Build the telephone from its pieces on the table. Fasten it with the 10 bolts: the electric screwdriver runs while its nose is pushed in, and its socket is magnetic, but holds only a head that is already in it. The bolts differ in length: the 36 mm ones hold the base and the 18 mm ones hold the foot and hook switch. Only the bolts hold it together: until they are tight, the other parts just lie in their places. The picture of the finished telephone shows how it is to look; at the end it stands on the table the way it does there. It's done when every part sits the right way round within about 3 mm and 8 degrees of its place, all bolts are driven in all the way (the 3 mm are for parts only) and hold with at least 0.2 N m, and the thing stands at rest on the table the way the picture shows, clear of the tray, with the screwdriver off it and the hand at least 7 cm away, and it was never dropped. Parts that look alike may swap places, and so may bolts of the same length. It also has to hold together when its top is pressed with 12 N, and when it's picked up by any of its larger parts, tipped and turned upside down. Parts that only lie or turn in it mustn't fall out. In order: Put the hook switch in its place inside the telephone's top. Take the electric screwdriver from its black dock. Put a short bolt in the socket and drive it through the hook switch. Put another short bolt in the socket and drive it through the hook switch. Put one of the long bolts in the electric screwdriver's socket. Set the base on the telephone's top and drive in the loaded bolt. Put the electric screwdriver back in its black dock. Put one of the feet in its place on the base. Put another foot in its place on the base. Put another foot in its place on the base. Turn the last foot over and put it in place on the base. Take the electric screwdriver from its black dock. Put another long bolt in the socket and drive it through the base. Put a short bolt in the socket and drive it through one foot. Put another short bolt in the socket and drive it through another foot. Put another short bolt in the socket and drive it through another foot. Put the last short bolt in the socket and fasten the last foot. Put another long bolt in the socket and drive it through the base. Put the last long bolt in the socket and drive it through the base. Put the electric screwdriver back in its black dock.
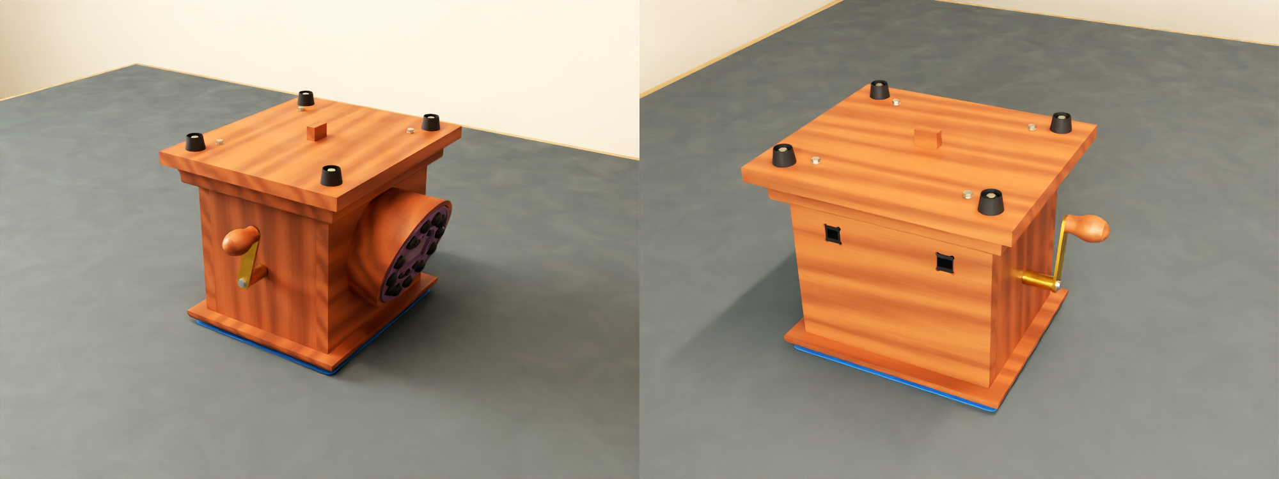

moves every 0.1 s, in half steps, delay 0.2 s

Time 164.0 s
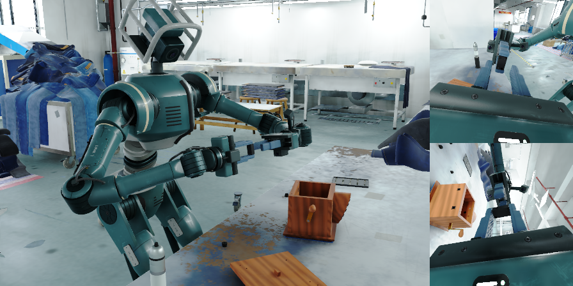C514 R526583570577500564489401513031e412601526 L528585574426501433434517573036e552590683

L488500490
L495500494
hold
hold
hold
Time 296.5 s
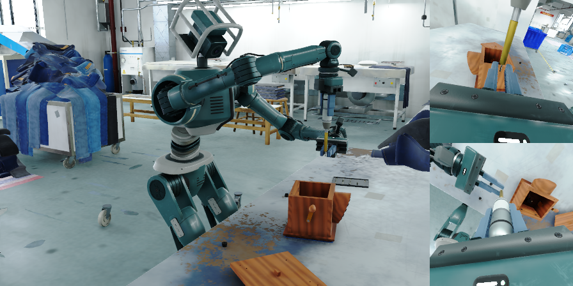C514 R594570630498600500531500405031e524530608 L593606631456509411410500544014e581607744

R480478465e478484477 L506500514501500499500
R471482449 L512502525504500498500
R462488435 L521506536510500495500
R455496425 L529514549518500489497
R450498415 L542522564531500485500
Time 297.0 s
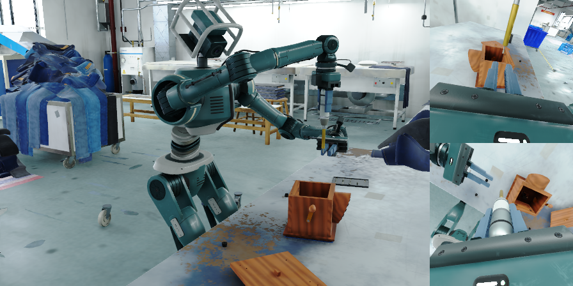C514 R589565622498600500531500405031e520527604 L595606635456511411410500544014e582607747

R449498411 L552530576540500480500
R450498415 L559540583550500476500
R454506424 L561546587556500473500
R460518435 L560546589556500473500
R469534449 L558546587554498474503
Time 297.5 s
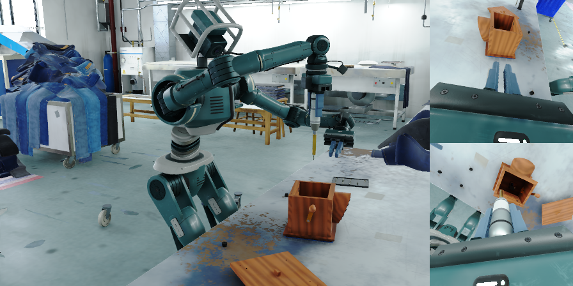C514 R577565600498600500531500405031e507528588 L607614653461547421410500544011e588595757

R479552464 L564548593559498473500
R488566481 L567546595560500471500
R494576495e490526485 L567544598560500471497
R499578501 L563544597557500471500
R500580503 L557542586551498474500
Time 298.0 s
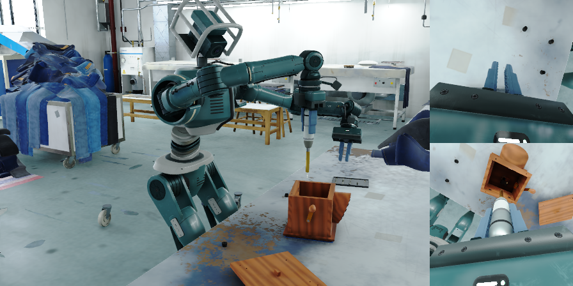C514 R570578590498600500531500405031e498534580 L624626678479587456410500543014e592582762

R500574500 L546542571545500479500
R499564499 L536548555538500483500
R500544500 L525548540526500486500
R500530500 L515544522517500491503
R500518500 L504536507
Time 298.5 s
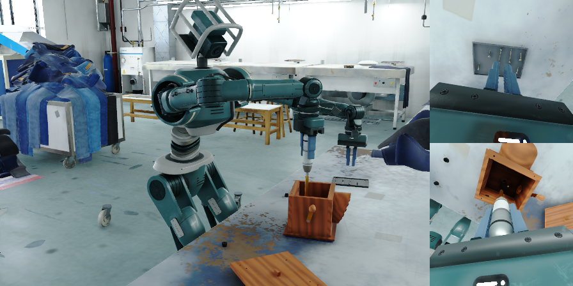C514 R570597590498600500531500405031e497542577 L637637697498600495409500542011e594578759

L501526499
L501516499501500499497
L499508499
hold
hold
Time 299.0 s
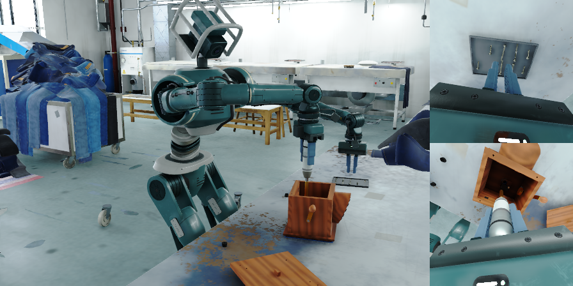C514 R570601590498600500531500405031e497544577 L638644699501600500410501543011e594580757

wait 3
L500500500500500500503
L500500500500500500503
L500500500500500500497
hold
hold
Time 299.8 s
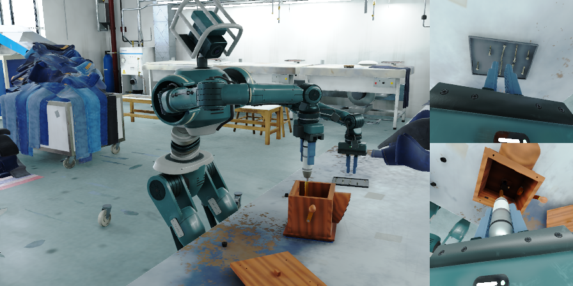C514 R570601590498600500531500405031e497544577 L638645699501600500410501543014e594581757

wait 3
L500500500500500500503
hold
hold
L500498500500500500497
hold
hold
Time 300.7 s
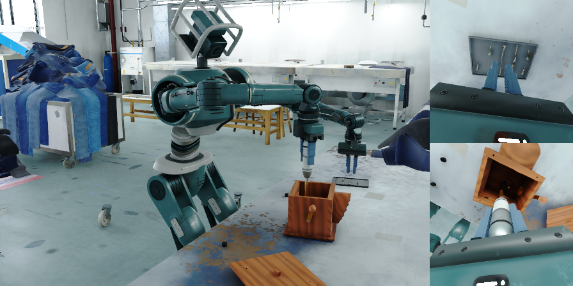C514 R570601590498600500531500405031e497544577 L638645699501600500410501543014e594581757

hold
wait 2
L500500500500500500503
hold
L500500500500500500497
hold
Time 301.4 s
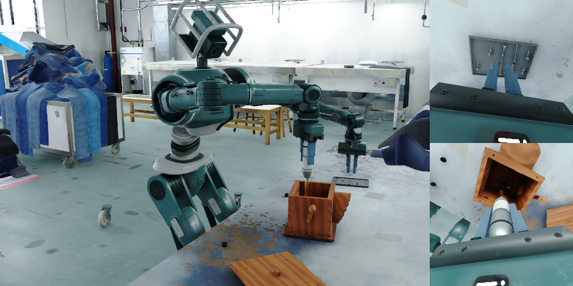C514 R570601590498600500531500405031e497544577 L638644698501600500410501543014e594581757

hold
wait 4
L500500500500500500503
hold
hold
L500500500500500500497
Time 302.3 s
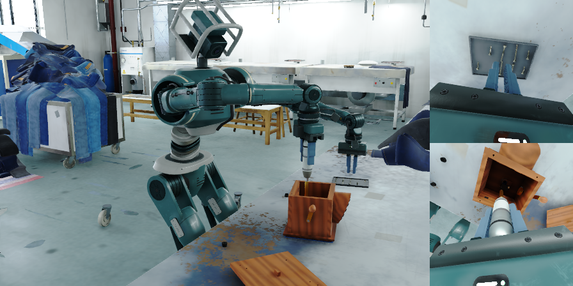C514 R570601590498600500531500405031e497544577 L638644698501600500410501543014e594581757

hold
hold
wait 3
L499500501500500500503
hold
L500500500500500500497
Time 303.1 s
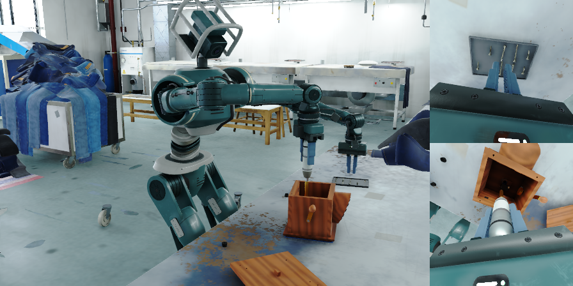C514 R570601590498600500531500405031e497544577 L638645698501600500410501543012e594581757

L500500500
hold
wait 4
L500500500500500500503
hold
L500500500500500500497
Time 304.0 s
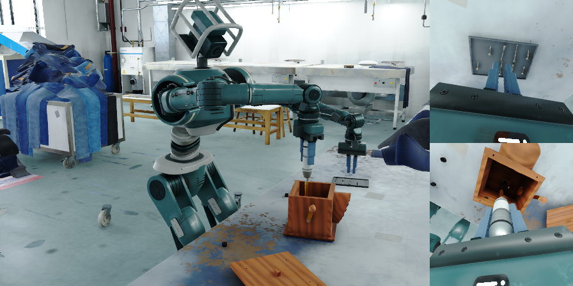C514 R570601590498600500531500405031e497544577 L638645699501600500410501543011e594581757

hold
hold
hold
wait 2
L500500500500500500503
hold
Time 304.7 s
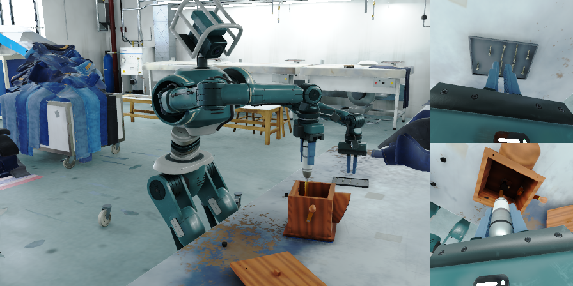C514 R570601590498600500531500405031e497544577 L638645699501600501410501543011e594581757

L500500500500500500497
hold
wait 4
L500498500499500499503
hold
L499500501500500500497
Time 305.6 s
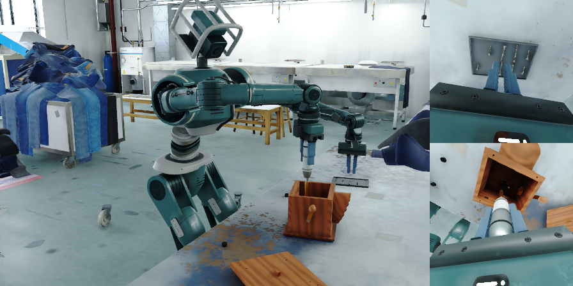C514 R570601590498600500531500405031e497544577 L638645698501600501410501543011e594581757

hold
hold
L500500500
hold
hold
L500500500500500500503
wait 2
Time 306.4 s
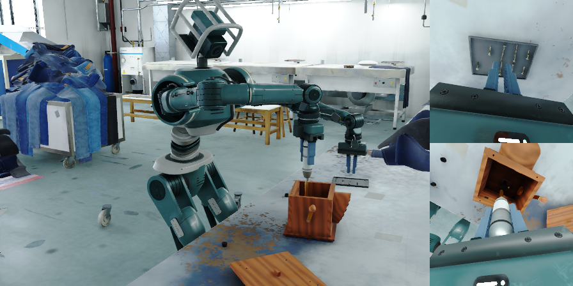C514 R570601590498600500531500405031e497544577 L638645699501600500410501543011e594581757

L500500500500500500497
hold
hold
hold
hold
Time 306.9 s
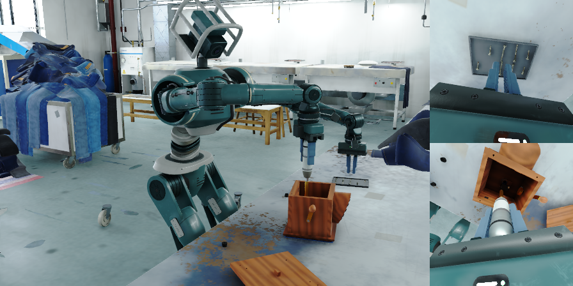C514 R570601590498600500531500405031e497544577 L638645699501600500410501543011e594581757

hold
hold
L500498500500500500503
hold
L500500500500500500497
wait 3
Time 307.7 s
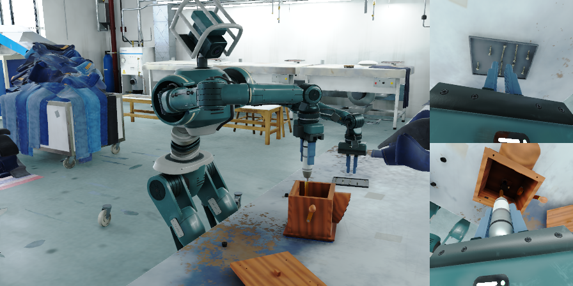C514 R570601590498600500531500405031e497544577 L638645698501600500410501543011e594581757

hold
hold
hold
L500500500500500500503
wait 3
L500498500500500500503
L500498500500500500503
L500500500500500500497
hold
hold
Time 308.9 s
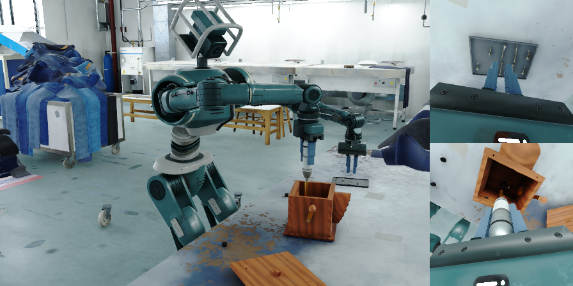C514 R570601590498600500531500405031e497544577 L638644698501600500410501543014e594581757

hold
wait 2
L500500500499500501503
hold
L500500500500500500497
hold
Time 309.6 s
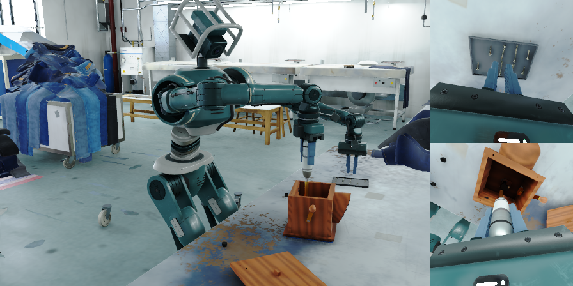C514 R570601590498600500531500405031e497544577 L638645698500600500410500543014e594581757

hold
hold
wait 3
L499498501500500500503
hold
R500500500 L500500500500500500497
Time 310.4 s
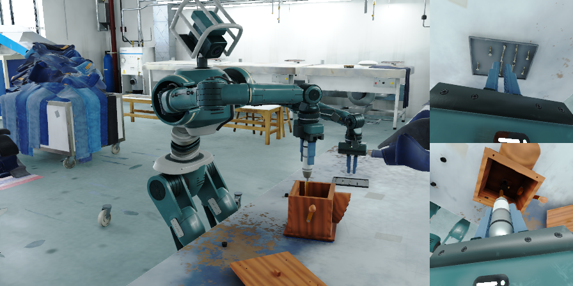C514 R570601590498600500531500405031e497544577 L638645698501600500410501543012e594581757

R500506500 L497510494
R499516501 L495522487
R499526501 L492534485
R500530500 L492538482
R500526500 L493534488
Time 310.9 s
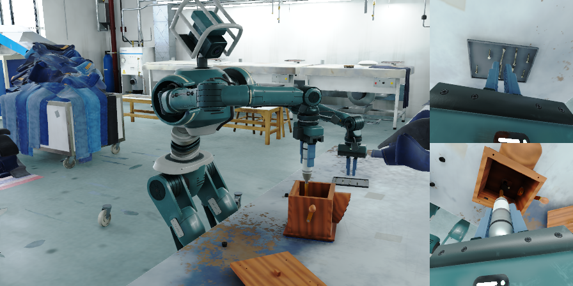C514 R570603590498600500531500405031e497545576 L637647697501600500410500543012e594582756

R500518500 L496524493
R500512500 L497518500499500499503
R500510500 L500516500
R501514499 L500510500500500500500
R501514499 L501504499500500500497
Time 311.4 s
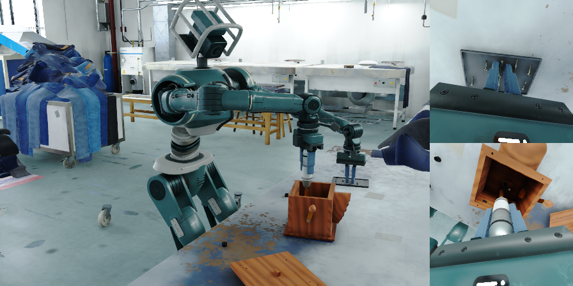C514 R570609590498600500531500405031e497548576 L636655695501600500410501543015e593585753

R499514499
hold
hold
hold
hold
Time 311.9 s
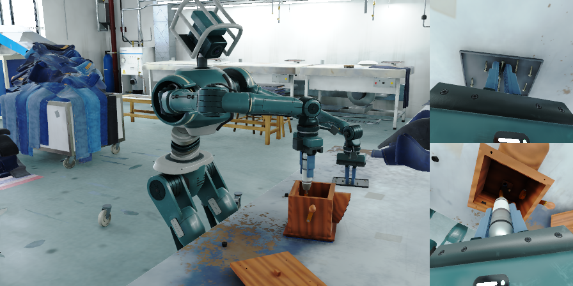C514 R570611590498600500531500405031e497549576 L636655695501600500410501543012e593585753

hold
L500502500500500500503
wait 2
L497502500500500500497
hold
L500502500500500500497
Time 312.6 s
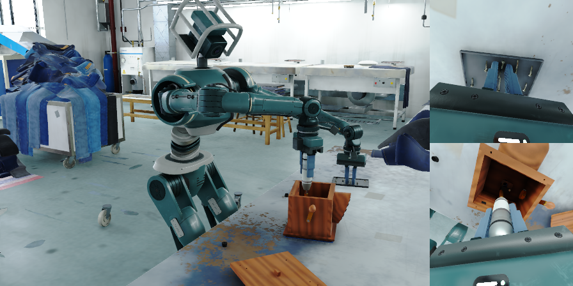C514 R570611590498600500531500405031e497549576 L636655695501600500410501543015e593585753

hold
hold
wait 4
L500502500500500500497
hold
hold
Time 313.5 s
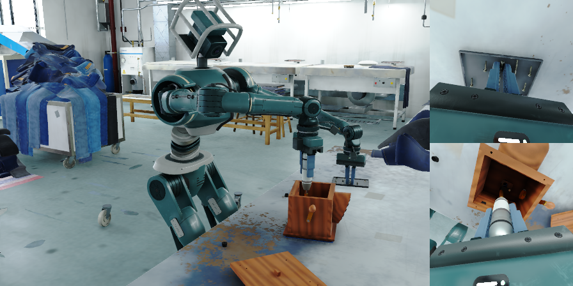C514 R570611590498600500531500405031e497549576 L636655695501600500410501543009e593585753

L500502500500500500497
hold
hold
L500502500500500500508
hold
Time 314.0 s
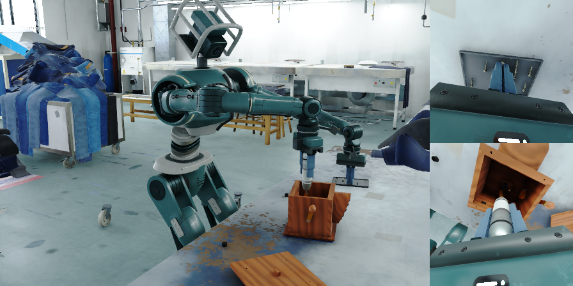C514 R570611590498600500531500405031e497549576 L636655695501600500410501543002e593585753

hold
R501504501
R499510501
R499512501
R500516500
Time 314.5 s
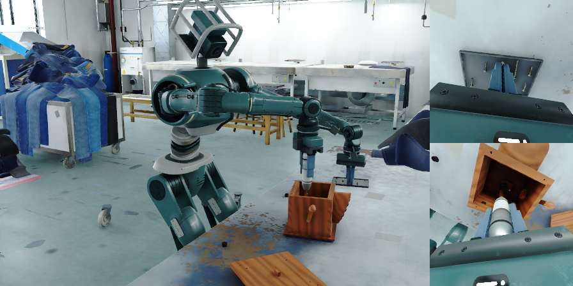C514 R570611590498600500531500405031e497549576 L636655695501600500410501543002e593585753

R500516500
hold
R500512500 L500496500
L500490500
L503476500
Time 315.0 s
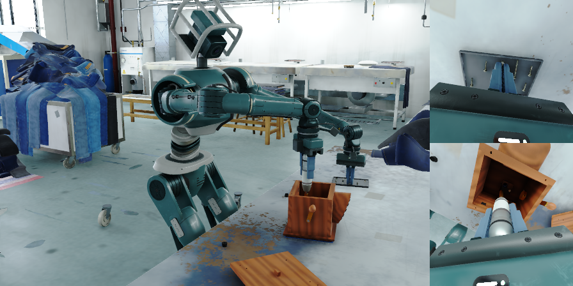C514 R570612590498600499531500405031e498550576 L636655695501600500410501543002e593585753

R499512501 L501464499
L497454492496500502500
L491448483490500505500
L482442467479500511500
R497512500 L469444449471500517500
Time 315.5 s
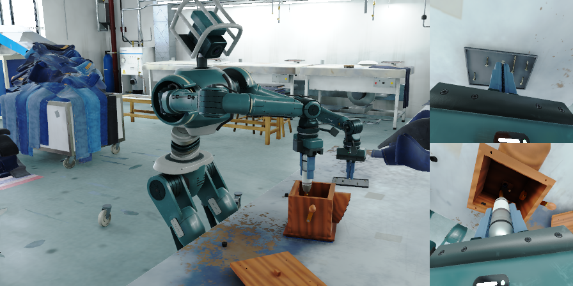C514 R570612590498600499531500405031e498550576 L635648694501600499410501543002e594583755

R499512499 L454452429461500521500
L442456416451500526500
L438454409444502527500
R500512500 L437450406441502527500
L439448404441502527500
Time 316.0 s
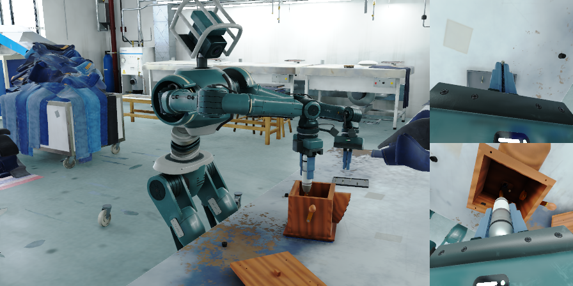C514 R570613590498600500531500405031e498550576 L626635679486594470410500543002e593582757

R500512500 L439448404443500529500
L440450409443500529500
L439448407443500529500
L442446410444500527500
R500512500 L445446413444502527500
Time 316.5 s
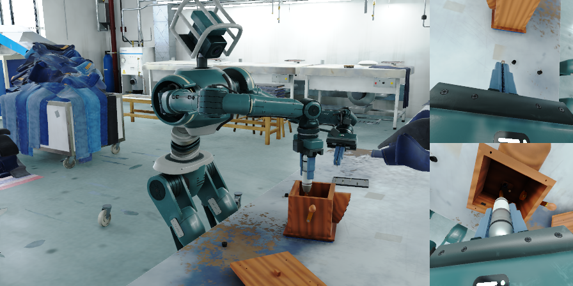C514 R570613590498600499531500405031e498550576 L609621655465561429410500544002e590592756

L452452428450502524500
R500512500 L461460442460500520500
L470470459471500514500
L479480475480500509500
R500512500 L490492488490500505500
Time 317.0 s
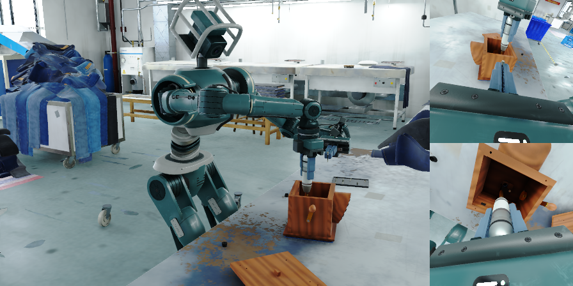C514 R571613590497600500531500405031e498550576 L596608635456515411410500544002e582606746

hold
hold
L500502500
hold
hold
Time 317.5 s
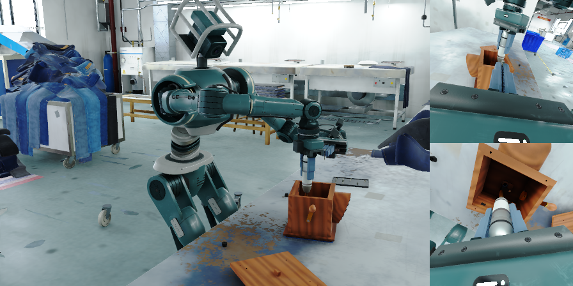C514 R571613590497600500531500405031e498550576 L593605631456505410410500544002e580610743

hold
R499512501
hold
hold
hold
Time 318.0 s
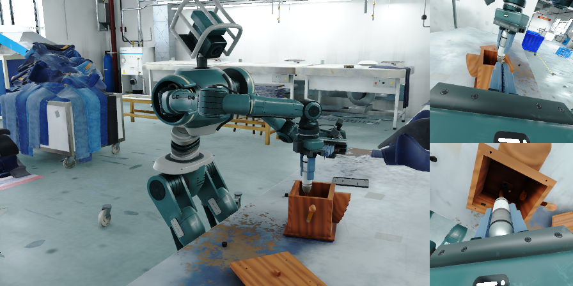C514 R571613590498600499531500405031e498550576 L593606631456505411410500544002e580610743

hold
hold
hold
hold
hold
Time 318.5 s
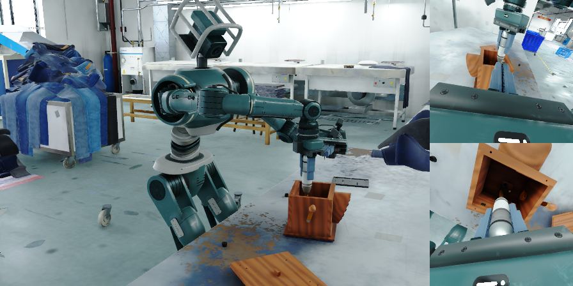C514 R570613590498600499531500405031e498550576 L593606631456505411410500544002e580610743

R500512500
hold
hold
hold
R500512500
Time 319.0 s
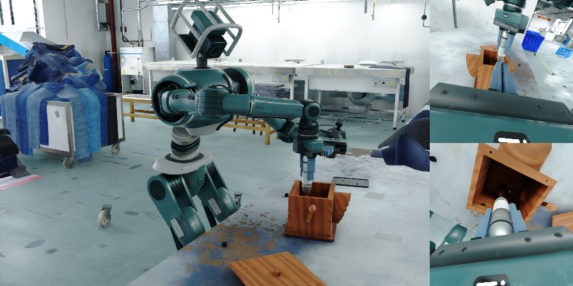C514 R571614590498600499531500405031e498550576 L593605631456505411410500544002e580610743

hold
hold
R500512500
hold
hold
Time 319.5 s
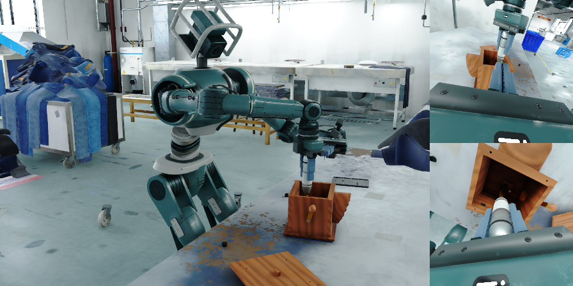C514 R571614590498600500531500405031e498550576 L593605631456505411410500544002e580610743

hold
hold
hold
hold
hold
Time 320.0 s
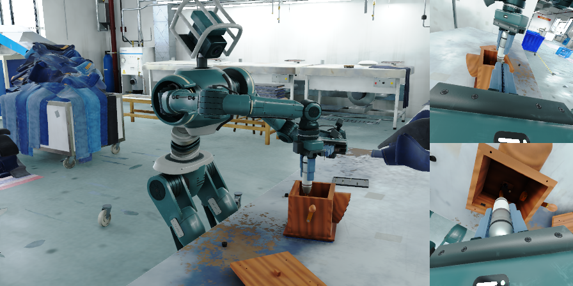C514 R571614590497600500531500405031e498550576 L593605631456505411410500544002e580610743

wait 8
R499508501
R499504501
R500498500
R500486500
R500470500
R499448501
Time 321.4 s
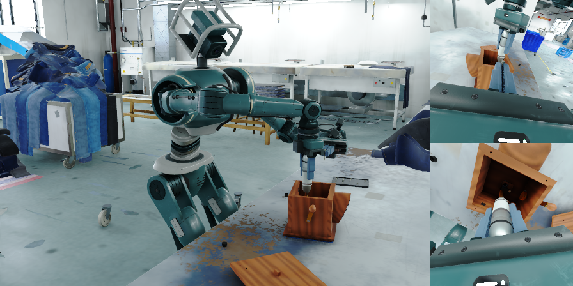C514 R571613590497600500531500405031e498550576 L593606631456505411410500544002e580610743

R499434501e496466504
R499426501 Le503496503
R500418500
R500414500
R500412500
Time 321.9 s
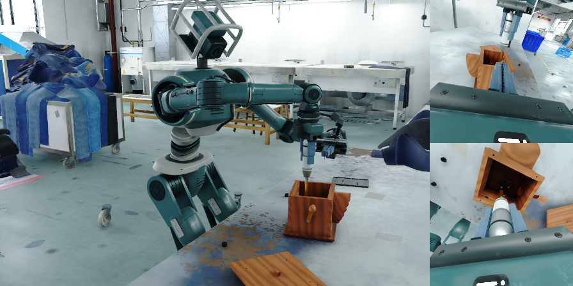C514 R570598590498600500531500405031e497544577 L593606631456505411410500544002e580610743

R501406501 L500500500
R503408506
R507412512
R515420525
R524436542
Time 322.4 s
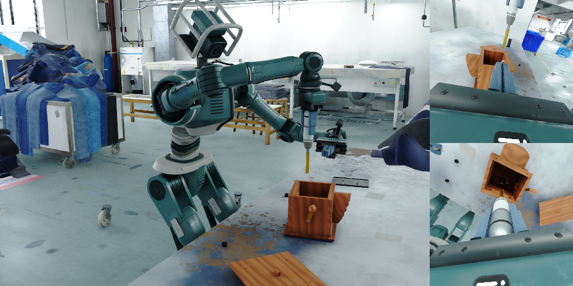C514 R571575591498600500531501405031e497534580 L593606631456505411410500544002e580609744

R535456563
R544474579
R551488589
R551496589
R550500585
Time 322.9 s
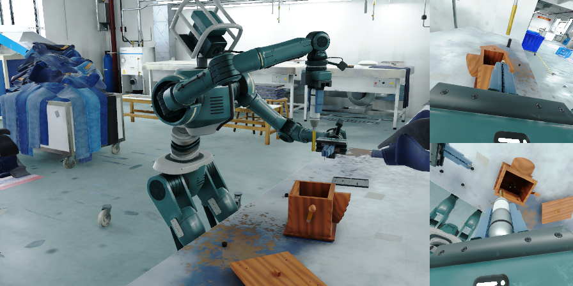C514 R579562606497600500531500405031e507527590 L593606631456505411410500544002e580609743

R545502578
R538506568
R529512554
R521516536
R514516524
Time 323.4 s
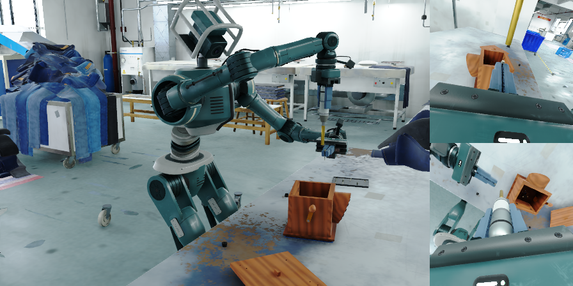C514 R591563626497600500531500405031e521527605 L593606631456505411410500544002e580609743

R507512512
R503508506
R501502501
hold
hold
